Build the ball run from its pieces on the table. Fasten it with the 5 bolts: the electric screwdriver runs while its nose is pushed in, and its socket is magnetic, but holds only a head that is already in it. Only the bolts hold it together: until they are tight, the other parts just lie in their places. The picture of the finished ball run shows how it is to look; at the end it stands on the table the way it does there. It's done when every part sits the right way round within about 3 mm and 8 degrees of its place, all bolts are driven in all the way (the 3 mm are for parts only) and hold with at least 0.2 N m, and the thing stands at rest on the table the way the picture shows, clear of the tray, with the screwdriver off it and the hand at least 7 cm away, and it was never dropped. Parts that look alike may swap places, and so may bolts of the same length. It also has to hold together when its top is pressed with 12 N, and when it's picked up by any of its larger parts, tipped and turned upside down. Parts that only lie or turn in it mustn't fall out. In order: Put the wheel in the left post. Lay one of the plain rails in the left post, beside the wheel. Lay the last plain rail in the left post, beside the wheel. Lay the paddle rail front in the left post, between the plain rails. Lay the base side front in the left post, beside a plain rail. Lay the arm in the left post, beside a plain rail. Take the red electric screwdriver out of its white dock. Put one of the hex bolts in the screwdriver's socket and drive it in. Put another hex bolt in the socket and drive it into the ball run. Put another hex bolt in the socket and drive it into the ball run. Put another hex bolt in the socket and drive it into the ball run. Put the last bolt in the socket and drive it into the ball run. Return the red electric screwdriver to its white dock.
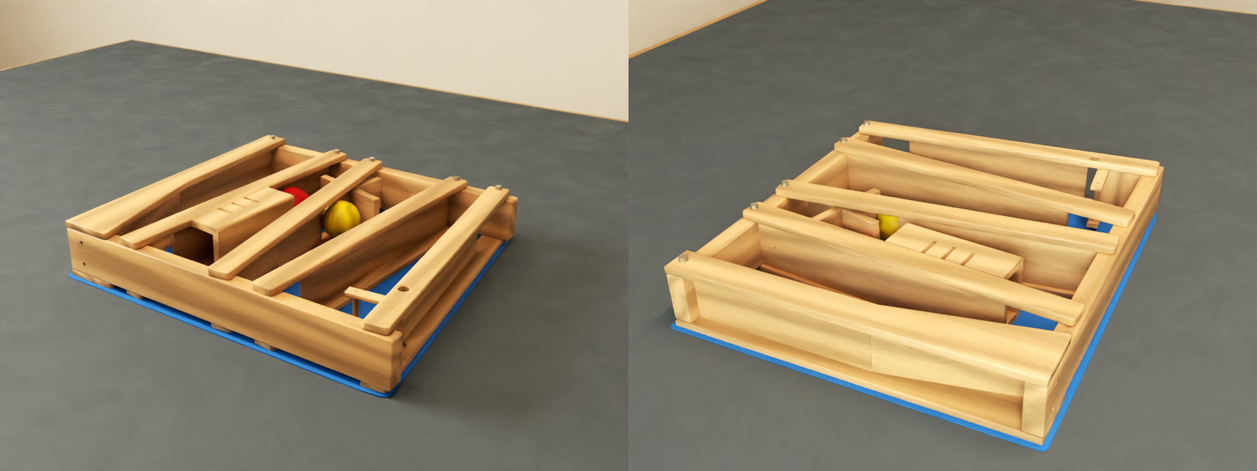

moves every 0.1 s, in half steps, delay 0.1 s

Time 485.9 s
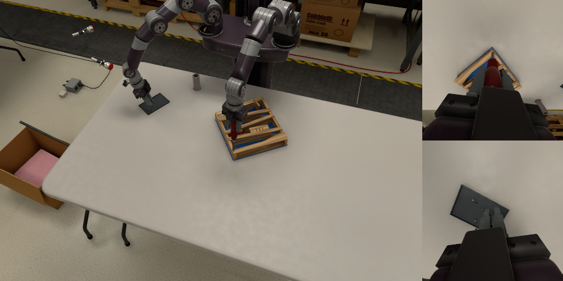C552 R403830578529596494480500402010e427722601 L511784491499600498415500553034e542687542

hold
hold
hold
hold
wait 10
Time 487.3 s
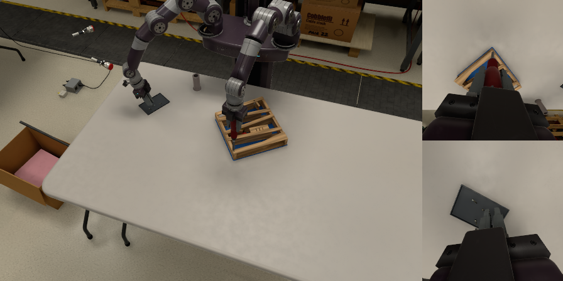C552 R403830578529596494480500402010e427722601 L511784491499600498415500553034e542687542

hold
hold
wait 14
L504500502
L506506508
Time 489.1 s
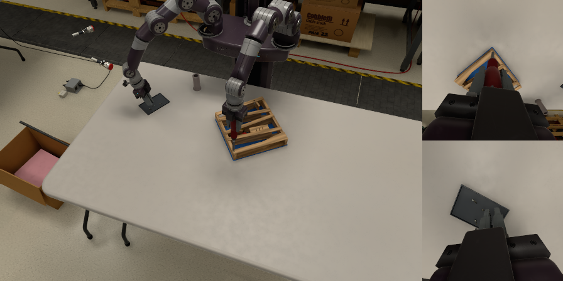C552 R403830578529596494480500402010e427722601 L511784491499600498415500553034e542687542

L508510512
L507508510
L506506506
hold
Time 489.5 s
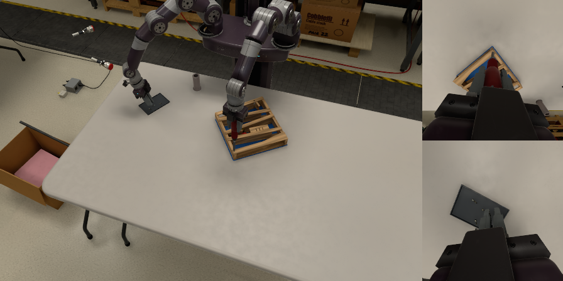C552 R403830578529596494480500402010e427722601 L512786493499600498415500553034e542687542

L504502502
hold
hold
hold
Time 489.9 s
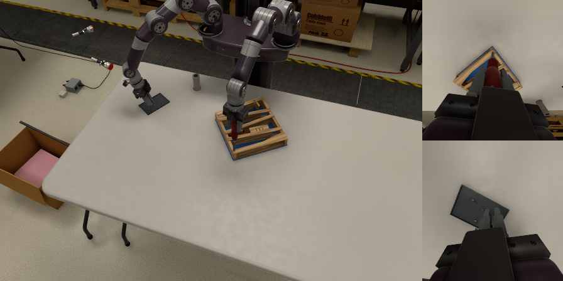C552 R403830578529596494480500402010e427722601 L512786493499600498415500553034e542687542

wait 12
L505502504
L505504504
L505506504
L505508504
L505510504
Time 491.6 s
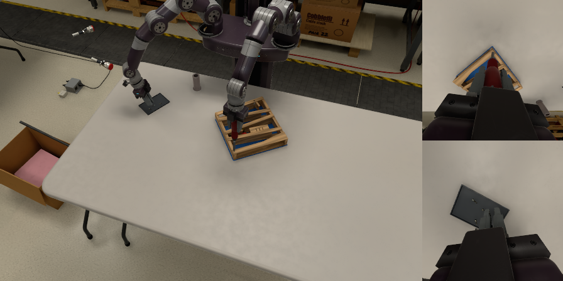C552 R403830578529596494480500402010e427722601 L512787493498600497415500553034e542687542

L504510502
L504510502
hold
hold
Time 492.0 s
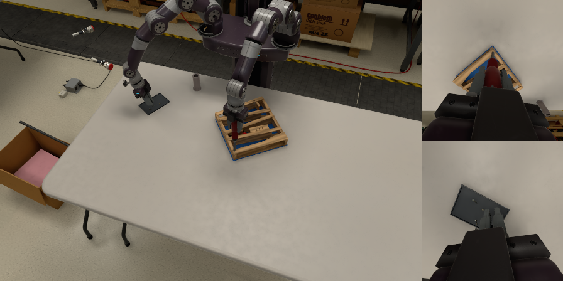C552 R403830578529596494480500402010e427722601 L512788493499600498415500553034e541688541

hold
hold
hold
hold
hold
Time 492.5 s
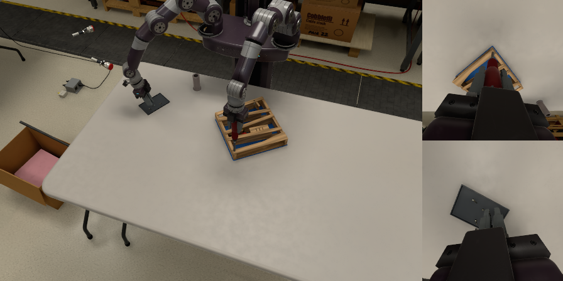C552 R403830578529596494480500402010e427722601 L512788493499600498415500553034e541688541

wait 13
L503502501
L502502499
L502506499
L503508501
hold
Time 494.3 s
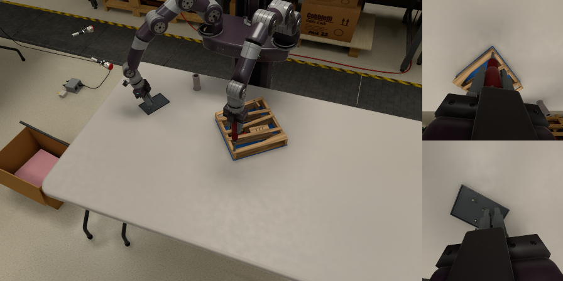C552 R403830578529596494480500402010e427722601 L512789493499600499415500553034e541689541

hold
hold
hold
hold
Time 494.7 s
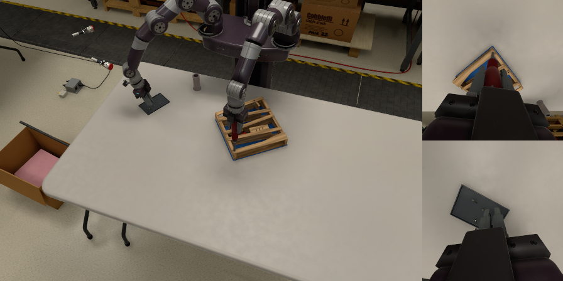C552 R403830578529596494480500402010e427722601 L512789493499600499415500553034e541689541

hold
hold
hold
hold
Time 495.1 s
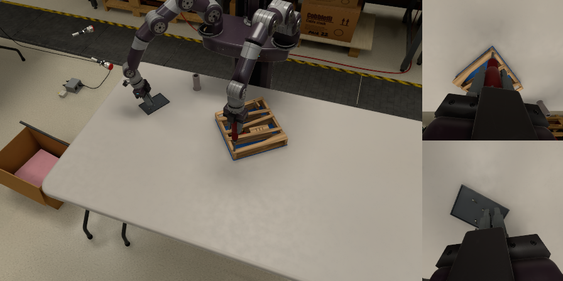C552 R403830578529596494480500402010e427722601 L512789493499600499415500553034e541689541

hold
hold
hold
hold
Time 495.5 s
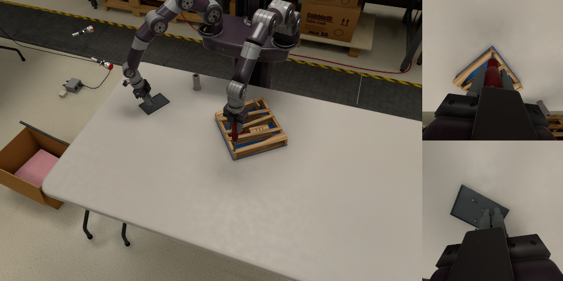C552 R403830578529596494480500402010e427722601 L512789493499600499415500553034e541689541

hold
hold
hold
hold
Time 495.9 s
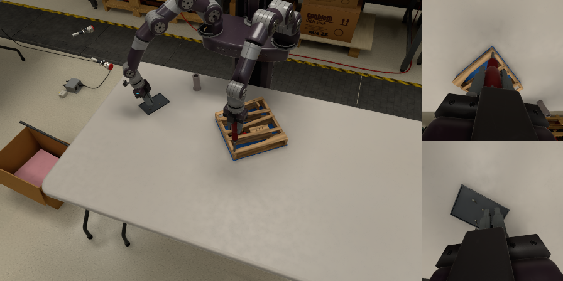C552 R403830578529596494480500402010e427722601 L512789493499600499415500553034e541689541

hold
hold
L503500501
L503496501
L503496501
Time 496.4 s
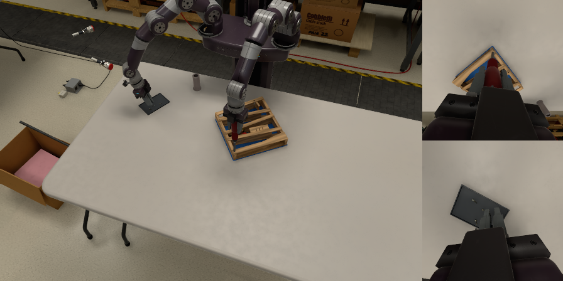C552 R403830578529596494480500402010e427722601 L512789493499600499415500553034e541689541

hold
hold
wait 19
L502498499
L502500499
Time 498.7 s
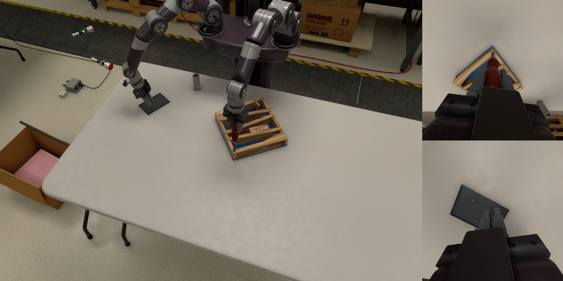C552 R403830578529596494480500402010e427722601 L512789493499600499415500553034e541689541

L502504499
hold
hold
hold
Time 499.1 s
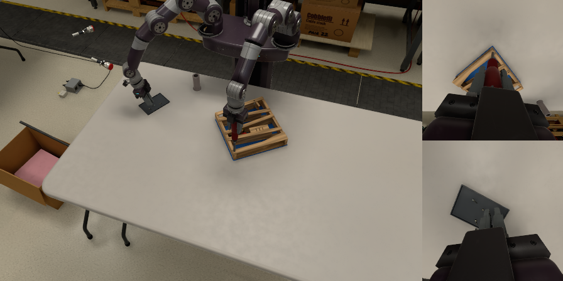C552 R403830578529596494480500402010e427722601 L512789493499600499415500553034e541689541

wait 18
L503500501
L503498501
L503496501
hold
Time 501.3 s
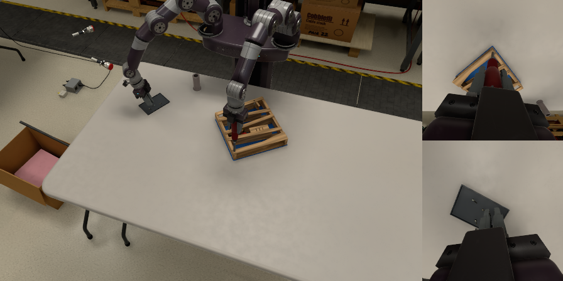C552 R403830578529596494480500402010e427722601 L512789493499600499415500553034e541689541

hold
hold
hold
hold
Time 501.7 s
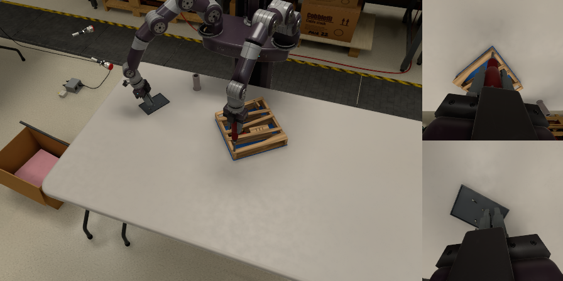C552 R403830578529596494480500402010e427722601 L512789493499600499415500553034e541689541

hold
hold
hold
hold
